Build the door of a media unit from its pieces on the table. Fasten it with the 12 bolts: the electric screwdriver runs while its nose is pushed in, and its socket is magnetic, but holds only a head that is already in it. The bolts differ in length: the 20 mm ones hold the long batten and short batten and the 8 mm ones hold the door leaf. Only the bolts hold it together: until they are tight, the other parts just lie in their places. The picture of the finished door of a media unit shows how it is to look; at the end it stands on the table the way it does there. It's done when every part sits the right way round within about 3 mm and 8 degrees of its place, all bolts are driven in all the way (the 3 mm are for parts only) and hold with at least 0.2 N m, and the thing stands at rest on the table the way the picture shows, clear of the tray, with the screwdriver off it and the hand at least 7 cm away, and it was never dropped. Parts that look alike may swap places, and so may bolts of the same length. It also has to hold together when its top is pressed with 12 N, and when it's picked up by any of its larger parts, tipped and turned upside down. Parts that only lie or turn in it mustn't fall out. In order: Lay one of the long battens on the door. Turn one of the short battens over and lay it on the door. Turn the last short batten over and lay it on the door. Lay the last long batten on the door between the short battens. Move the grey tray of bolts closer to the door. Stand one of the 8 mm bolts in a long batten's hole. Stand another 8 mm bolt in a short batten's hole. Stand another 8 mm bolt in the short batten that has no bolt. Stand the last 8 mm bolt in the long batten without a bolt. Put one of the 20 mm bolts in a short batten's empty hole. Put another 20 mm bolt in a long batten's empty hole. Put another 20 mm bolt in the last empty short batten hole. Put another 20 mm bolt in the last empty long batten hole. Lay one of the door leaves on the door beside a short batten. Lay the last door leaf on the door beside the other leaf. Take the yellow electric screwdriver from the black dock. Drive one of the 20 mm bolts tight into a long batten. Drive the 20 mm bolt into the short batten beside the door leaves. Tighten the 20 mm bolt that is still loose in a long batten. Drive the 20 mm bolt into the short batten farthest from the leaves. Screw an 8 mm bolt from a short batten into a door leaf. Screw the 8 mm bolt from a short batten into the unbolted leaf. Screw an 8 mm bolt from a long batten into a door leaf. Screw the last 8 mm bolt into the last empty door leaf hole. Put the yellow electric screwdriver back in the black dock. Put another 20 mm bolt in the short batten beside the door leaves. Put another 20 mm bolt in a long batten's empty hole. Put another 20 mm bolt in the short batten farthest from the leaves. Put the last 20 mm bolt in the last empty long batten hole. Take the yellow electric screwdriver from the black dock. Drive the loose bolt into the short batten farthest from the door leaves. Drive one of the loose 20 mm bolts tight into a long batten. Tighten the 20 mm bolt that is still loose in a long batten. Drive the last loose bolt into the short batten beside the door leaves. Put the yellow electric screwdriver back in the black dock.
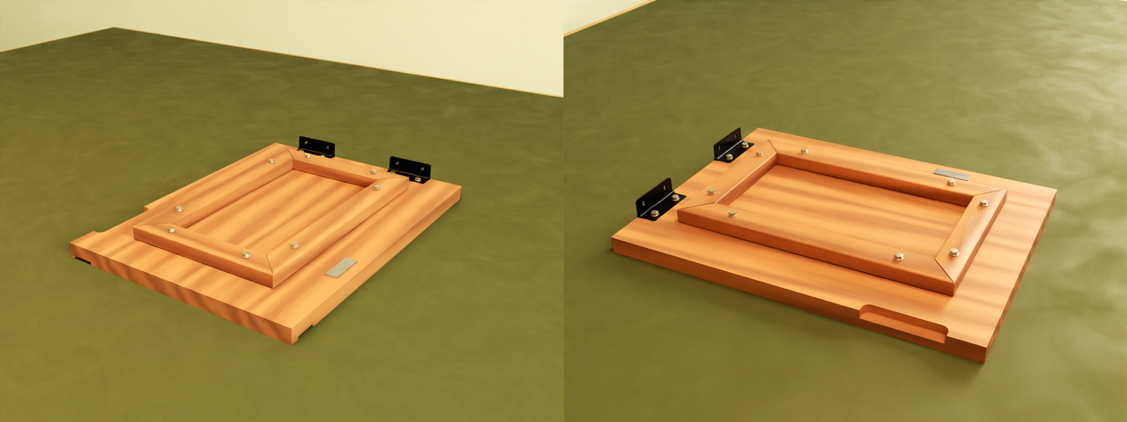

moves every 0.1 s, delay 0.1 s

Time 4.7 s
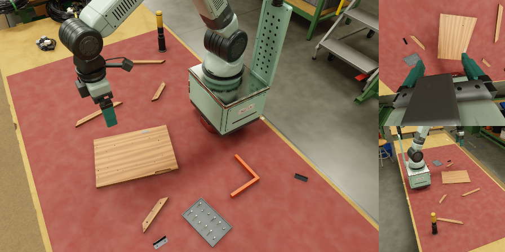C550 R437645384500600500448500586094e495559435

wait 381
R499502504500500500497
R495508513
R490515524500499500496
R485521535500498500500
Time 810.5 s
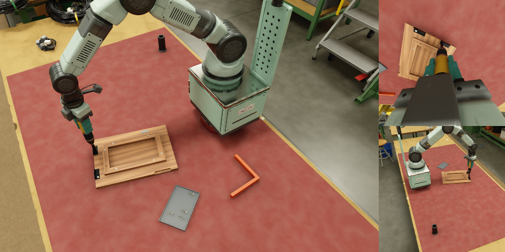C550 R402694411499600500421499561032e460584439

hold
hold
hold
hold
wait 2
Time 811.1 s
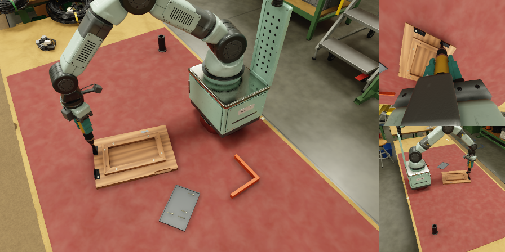C550 R402694411499600500421499561032e460584439

hold
hold
hold
hold
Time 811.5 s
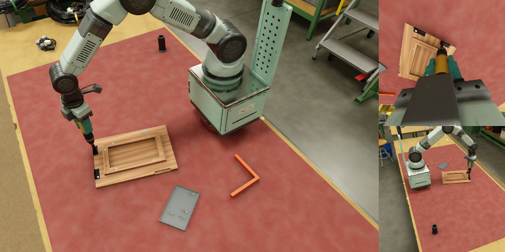C550 R402693411499600500421499561032e460584439

hold
R500504500
R500503500
hold
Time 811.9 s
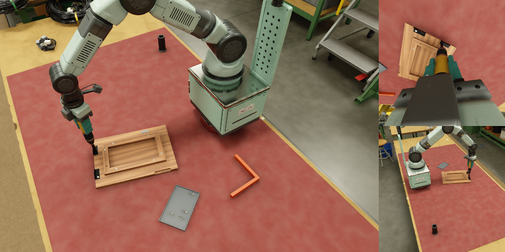C550 R402694411499600500421499561032e460584439

hold
hold
hold
hold
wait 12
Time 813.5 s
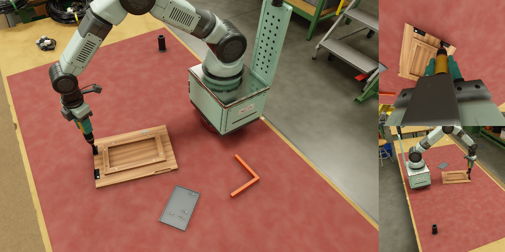C550 R402694411499600500421499561032e460584439

hold
hold
hold
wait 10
R501501500500499500500
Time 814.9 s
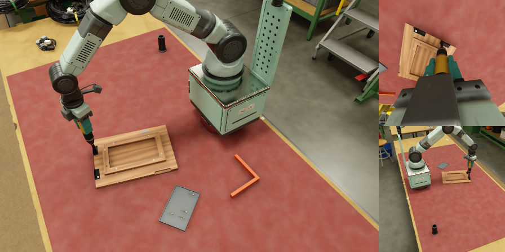C550 R402694411499600500421499561032e460584439

R500496500500496500500
R500489499500495500500
R499484499500499500500
R501480497500502500500
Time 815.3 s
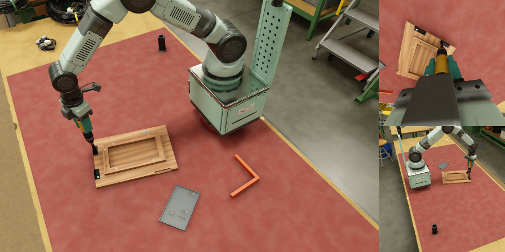C550 R402690411499600500419499558032e461582440

R506486492500503500500
R514492484
R522495477
R528495473
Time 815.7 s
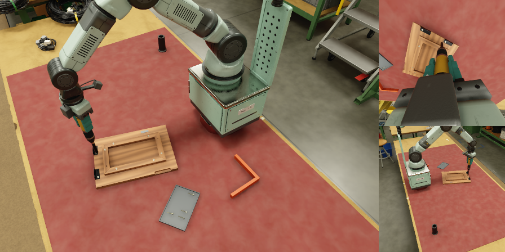C550 R408686405499600500420499560032e465579437

R530494471
R529495471500501500500
R525497475
R520500481
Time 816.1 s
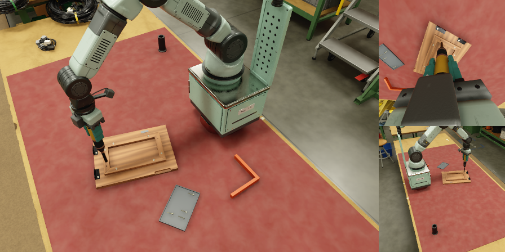C550 R420685393499600500421499561032e472576431

R512504488
R505507494
hold
R500501499
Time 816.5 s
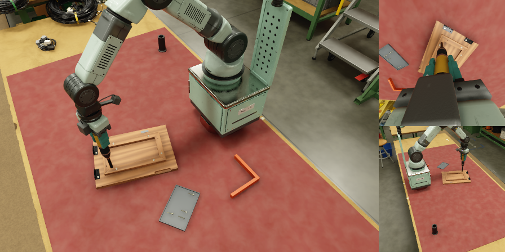C550 R423687390499600500421499561032e473576429

hold
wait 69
R504500501
R510500501
R511501501
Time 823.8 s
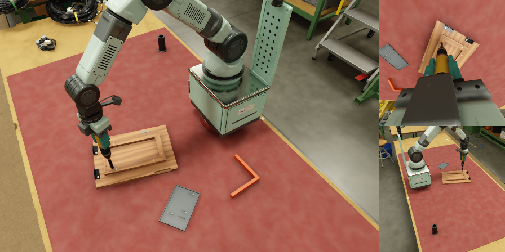C550 R425687390499600500421499561032e473576429

R507501501
R502501501
R500501500
hold
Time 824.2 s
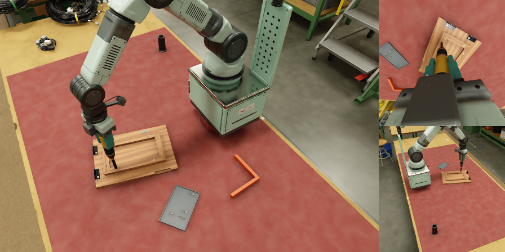C550 R427688390499600500421499561032e474575429

R500501500
R500501500
R500501500
R500502500
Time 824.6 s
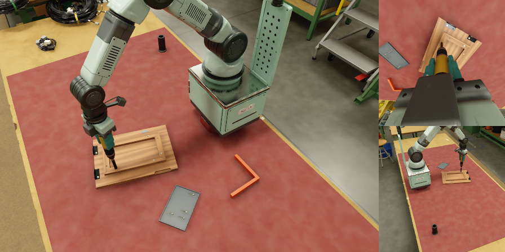C550 R427689390499600500421499561032e474575429

hold
hold
hold
hold
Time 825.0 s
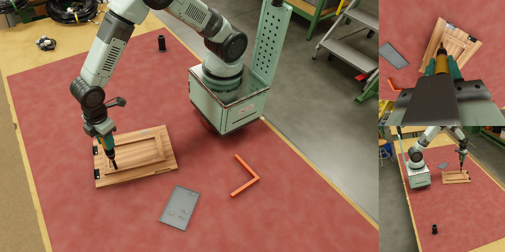C550 R427689390499600500421499561032e474576429

hold
hold
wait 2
R500499500
R500492500
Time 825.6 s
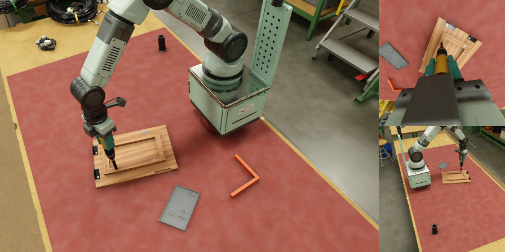C550 R427689390499600500421499561032e474576429

R500485500
R500479500
R498480500
R490487499
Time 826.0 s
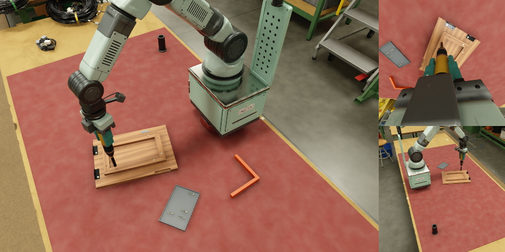C550 R426683390499600500421499561032e476573430

R480494499
R470500500
R463502500
R466504501
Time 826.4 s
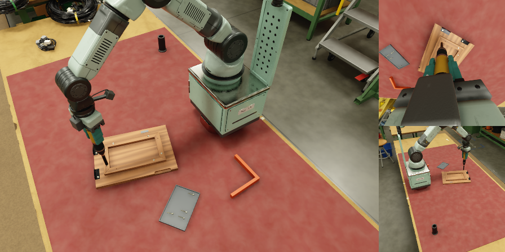C550 R415682390499600500421499561032e470578430

R476505501
R487508501
R495512501
R499514501499500500500
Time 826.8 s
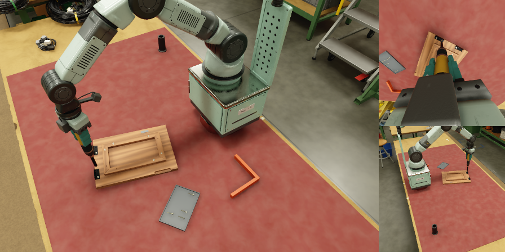C550 R408685390499600500421499561032e466582430

R500513501
R500507500
hold
R500500500
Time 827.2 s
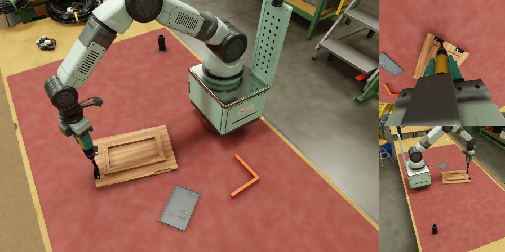C550 R408689390499600499421500561032e464585429

hold
hold
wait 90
R499500500
R498500500
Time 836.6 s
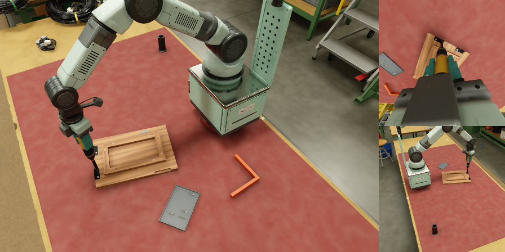C550 R408690391499600499421500561032e464585429

R499500500
R500500500
R500501500
hold
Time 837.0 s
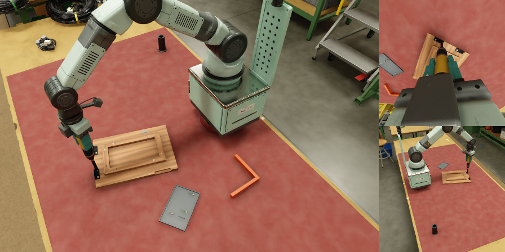C550 R408690391499600499421500561032e464585429

R500500500
R500500500
R500501500
hold
hold
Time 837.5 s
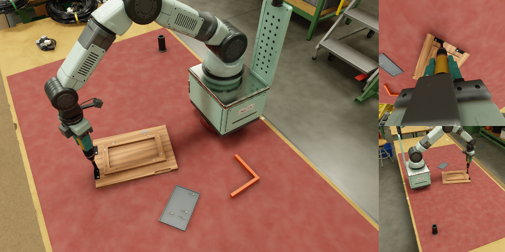C550 R408691390499600499421500561032e463586429

hold
R500500500
hold
R500500500
R500500501
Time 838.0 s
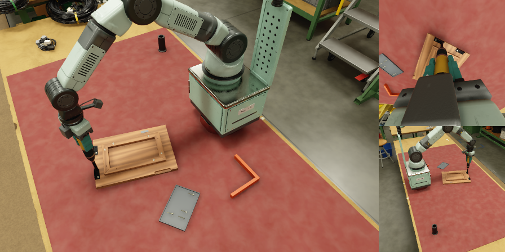C550 R408691390499600499421500561032e463586429

R500501501
R500501500
R500501500
hold
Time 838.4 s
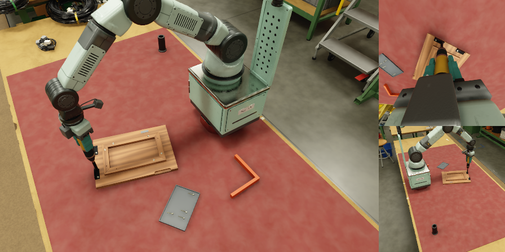C550 R408692390499600499421500561032e463586429

R501500500
R501500499
hold
R500500498
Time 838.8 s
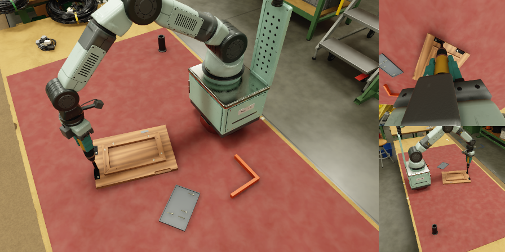C550 R408692390499600499421500561032e463586429

hold
hold
hold
hold
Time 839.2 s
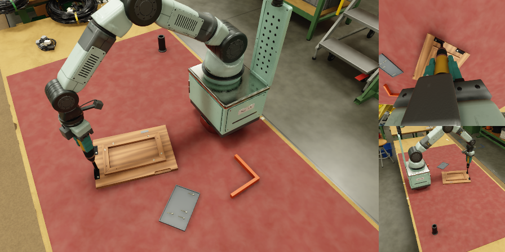C550 R408692390499600500421499561032e463586428

hold
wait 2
R501501500
R502501502
hold
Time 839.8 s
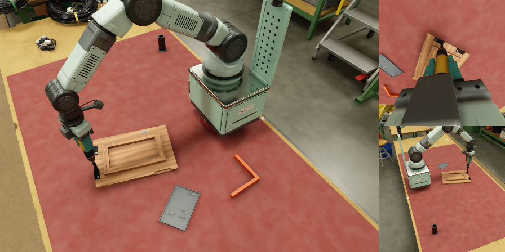C550 R408692390498600499421499561032e464586428

R502500501
hold
R501501501
R500501501
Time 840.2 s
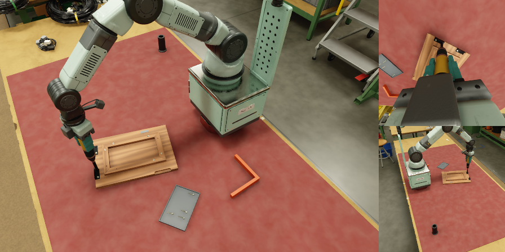C550 R409692390498600499421499561032e464585429

hold
hold
hold
hold
hold
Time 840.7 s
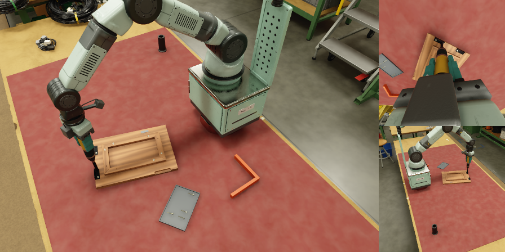C550 R408692391498600498421500561032e464585429

hold
hold
hold
hold
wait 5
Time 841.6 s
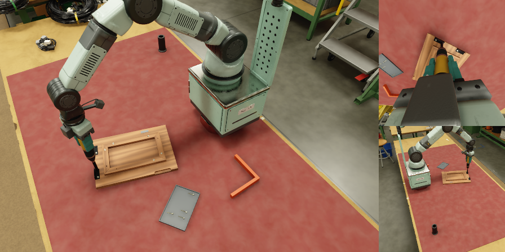C550 R408692391498600498421500561032e464585429

hold
hold
hold
hold
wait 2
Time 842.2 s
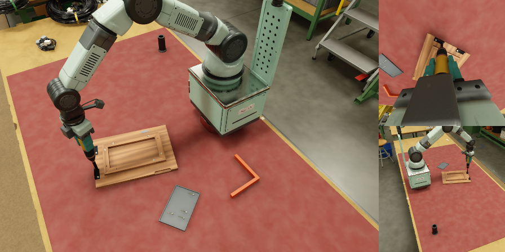C550 R408692391498600498421500561032e464585429

hold
hold
hold
hold
hold
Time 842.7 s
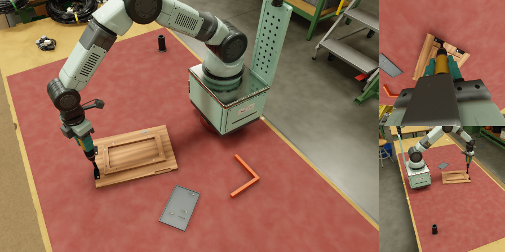C550 R408692391498600498421500561032e464585429

hold
hold
hold
hold
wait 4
